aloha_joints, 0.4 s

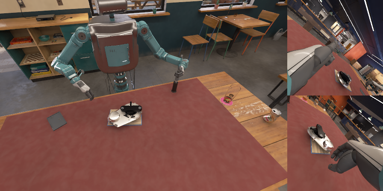R joints 13 50 -8 120 59 -64 -3, 458 -270 158, 10 10 -99, 83 53 14, 20, tips 15 29 125, 24 64 125, 6 65 125. L joints 2 32 30 82 119 -78 4, 426 381 212, 10 -100 1, -100 -10 0, 0, tips 65 -95 80, 22 -51 81, 5 -51 81. Torso joints 312. Base. Camera 1205 -101 850, -67 21 -71, 29 96 1
[0.042, 0.559, 0.523, 1.426, 2.083, -1.355, 0.077, 0.00, 0.065, -0.095, 0.080, 0.022, -0.051, 0.081, 0.005, -0.051, 0.081, 0.234, 0.880, -0.134, 2.100, 1.034, -1.117, -0.054, 0.21, 0.015, 0.029, 0.125, 0.024, 0.064, 0.125, 0.006, 0.065, 0.125, 0.312, 0.000, 0.000, 0.000]

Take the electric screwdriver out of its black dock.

[0.014, 0.641, 0.588, 1.636, 2.100, -1.285, 0.310, 0.00, 0.064, -0.096, 0.080, 0.022, -0.049, 0.077, 0.005, -0.050, 0.077, 0.232, 0.879, -0.134, 2.100, 1.033, -1.116, -0.054, 0.21, 0.015, 0.029, 0.125, 0.023, 0.064, 0.125, 0.006, 0.065, 0.125, 0.312, 0.000, 0.000, 0.000]
